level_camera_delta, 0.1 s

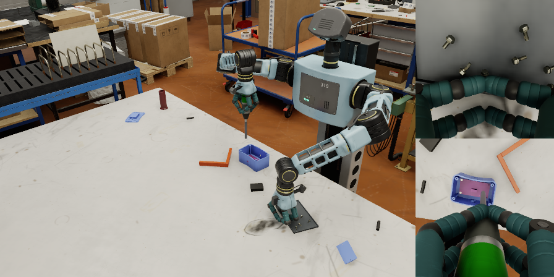R 116 667 1346, 0 100 0, -74 0 68, 0, tips 21 -3 125, 19 8 128, -19 9 128, -19 -13 130. L 215 934 973, -2 100 -1, 44 0 -90, 0, tips 19 5 108, 19 -6 108, -19 -6 109, -19 7 109. Base. Camera 929, -3 51 86, 100 6 0

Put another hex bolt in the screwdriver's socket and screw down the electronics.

R500499500500500500500t497511493i500472480m500471480r500534477 L501501500500500500500t500498499i500502499m500503498r500497498 B500500500
